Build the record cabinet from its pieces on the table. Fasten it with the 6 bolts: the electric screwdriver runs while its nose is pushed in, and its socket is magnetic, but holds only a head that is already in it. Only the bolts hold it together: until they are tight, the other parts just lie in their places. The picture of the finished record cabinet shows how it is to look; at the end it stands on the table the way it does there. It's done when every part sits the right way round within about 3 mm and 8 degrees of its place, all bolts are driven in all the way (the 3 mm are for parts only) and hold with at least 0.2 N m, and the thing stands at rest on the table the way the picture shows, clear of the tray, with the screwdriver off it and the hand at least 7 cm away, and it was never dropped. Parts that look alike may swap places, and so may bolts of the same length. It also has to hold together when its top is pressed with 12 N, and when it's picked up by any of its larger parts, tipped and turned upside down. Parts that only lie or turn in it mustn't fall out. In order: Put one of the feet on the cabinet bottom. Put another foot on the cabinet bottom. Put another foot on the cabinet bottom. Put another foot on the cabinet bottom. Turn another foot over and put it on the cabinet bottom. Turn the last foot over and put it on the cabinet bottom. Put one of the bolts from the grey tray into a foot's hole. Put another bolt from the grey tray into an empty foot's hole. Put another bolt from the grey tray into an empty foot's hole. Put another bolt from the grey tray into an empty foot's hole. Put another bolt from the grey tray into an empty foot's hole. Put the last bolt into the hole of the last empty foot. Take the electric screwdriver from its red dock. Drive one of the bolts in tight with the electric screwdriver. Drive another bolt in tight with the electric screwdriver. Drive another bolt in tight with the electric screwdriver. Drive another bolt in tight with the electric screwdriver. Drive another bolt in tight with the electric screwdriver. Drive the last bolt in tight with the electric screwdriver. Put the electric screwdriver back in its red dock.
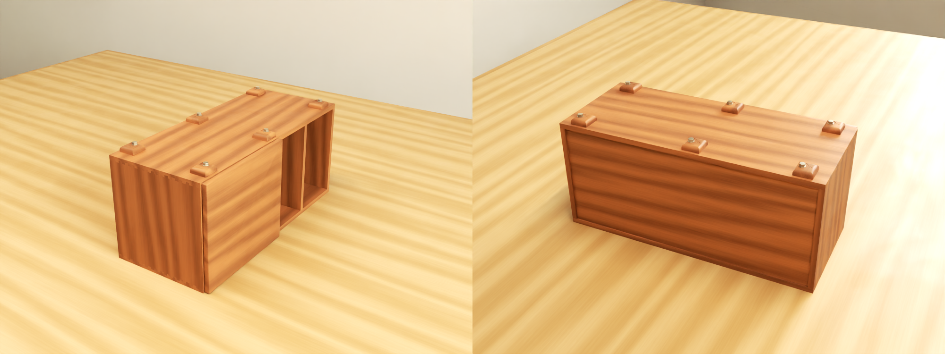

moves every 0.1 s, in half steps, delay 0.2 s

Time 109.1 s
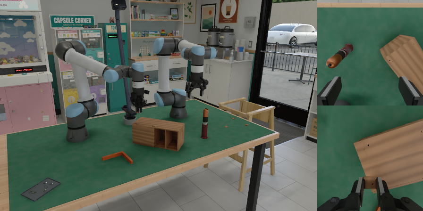C519 R469637634500600499581500441020 L558610621500600500415500448086

R517530530502476499500
R508532514501482497500
R503530505501490497500
R501522502
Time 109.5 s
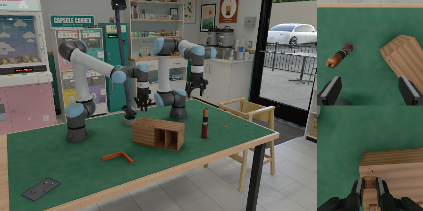C519 R475641644500600499592500460020 L558610621500600500415499448086

hold
R500504500500500500500
hold
hold
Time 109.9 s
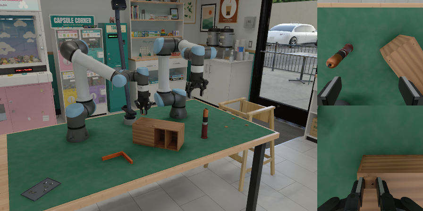C519 R475646645501600500594499465020 L558610621500600500415499448086

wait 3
R499502498
R498506497
R500508496
R499510494
R497510495501500502500
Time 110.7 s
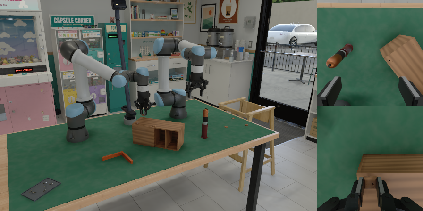C519 R475647644501600500594499465020 L558610621500600500415499448086

R497510495
R498508497
R498506497
R499506498
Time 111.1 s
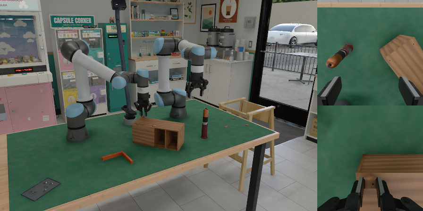C519 R475649643500600500594500465020 L558610621500600499415499448086

R500506500
R500506500
R500504500
hold
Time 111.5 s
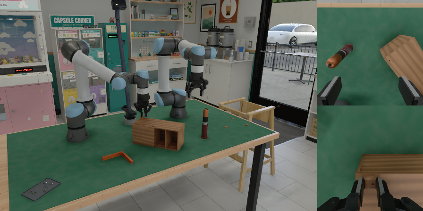C519 R475651643500600500594500465020 L558610621500600499415499448086

R500502500
R500504500
hold
R500504500
R500506500
